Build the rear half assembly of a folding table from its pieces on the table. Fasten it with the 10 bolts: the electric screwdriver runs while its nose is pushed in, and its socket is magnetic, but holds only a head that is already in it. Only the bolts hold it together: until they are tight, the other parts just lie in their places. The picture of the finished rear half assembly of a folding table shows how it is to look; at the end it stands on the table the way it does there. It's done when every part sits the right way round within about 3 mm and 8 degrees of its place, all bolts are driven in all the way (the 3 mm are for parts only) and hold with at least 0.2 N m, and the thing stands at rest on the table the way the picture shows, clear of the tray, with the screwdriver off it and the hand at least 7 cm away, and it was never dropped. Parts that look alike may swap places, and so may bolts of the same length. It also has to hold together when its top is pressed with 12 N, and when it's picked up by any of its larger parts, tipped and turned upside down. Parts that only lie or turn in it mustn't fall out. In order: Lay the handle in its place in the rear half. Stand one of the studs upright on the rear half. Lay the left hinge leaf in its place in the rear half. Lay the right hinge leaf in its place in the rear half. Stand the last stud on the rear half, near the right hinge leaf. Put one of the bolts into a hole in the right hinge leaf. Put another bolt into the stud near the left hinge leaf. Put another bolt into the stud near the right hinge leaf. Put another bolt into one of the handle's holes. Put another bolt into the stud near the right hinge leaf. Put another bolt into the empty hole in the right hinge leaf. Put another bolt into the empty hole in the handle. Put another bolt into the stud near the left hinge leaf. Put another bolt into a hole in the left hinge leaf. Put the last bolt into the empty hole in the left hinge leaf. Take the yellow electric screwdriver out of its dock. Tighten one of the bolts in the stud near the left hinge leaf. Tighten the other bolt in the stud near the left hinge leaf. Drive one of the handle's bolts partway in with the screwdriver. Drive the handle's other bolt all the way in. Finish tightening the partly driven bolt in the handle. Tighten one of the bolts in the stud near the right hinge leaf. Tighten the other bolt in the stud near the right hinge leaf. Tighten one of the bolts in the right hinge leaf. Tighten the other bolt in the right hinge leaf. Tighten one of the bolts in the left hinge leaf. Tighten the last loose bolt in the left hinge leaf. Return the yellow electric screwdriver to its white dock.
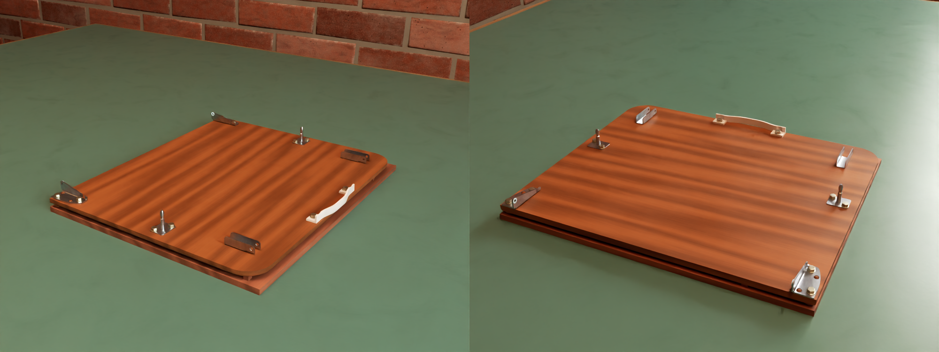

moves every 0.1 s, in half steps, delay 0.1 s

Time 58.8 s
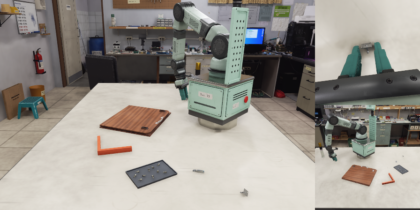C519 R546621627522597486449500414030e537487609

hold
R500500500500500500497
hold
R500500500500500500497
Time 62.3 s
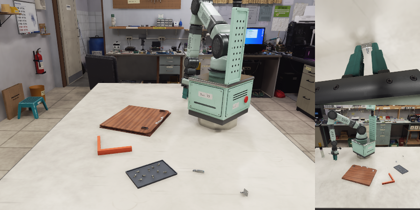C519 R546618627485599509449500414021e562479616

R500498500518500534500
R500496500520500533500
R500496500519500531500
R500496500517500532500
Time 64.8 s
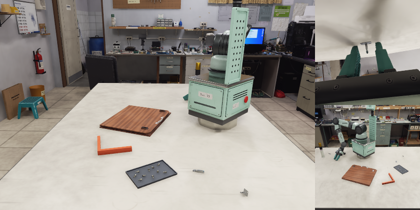C519 R546618627432560541449500414034e622512621

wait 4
R500496500500500500507
R500484500498502496500
R500476500494502489500
R498484501488504482500
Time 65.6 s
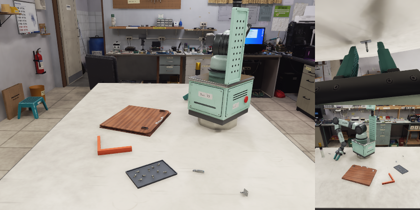C519 R546617627433561541448500414041e621509621

R499498503484506474500
R498502501482506471500
R501502502481506469500
R501502502480506470500
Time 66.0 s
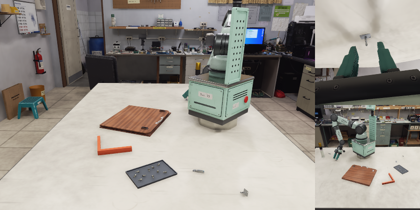C519 R546615628446576536445500416041e606496623

R499500503480506470500
R498500501479508468500
R500500500477508469500
R503498501478506471500
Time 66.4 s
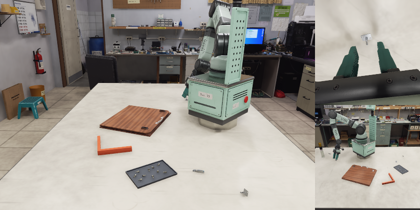C519 R546615628466591525441500419041e585483621

R500496500480506472500
R499498498480506472500
R497498499481506476500
R500496500483506482500
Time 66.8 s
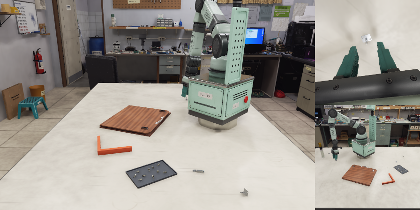C519 R546615628487599511437500422041e564476615

R500496500487504484500
R500498500492502489500
R500500500496500493500
R500500500498500496500
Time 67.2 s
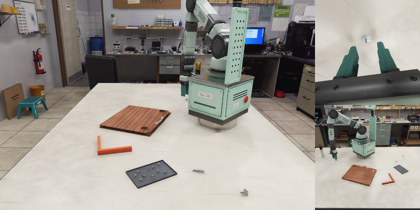C519 R546614628498600501435500424041e553476611

hold
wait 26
R500500500500500500474
R501502502500504500500
R503506501500510500500
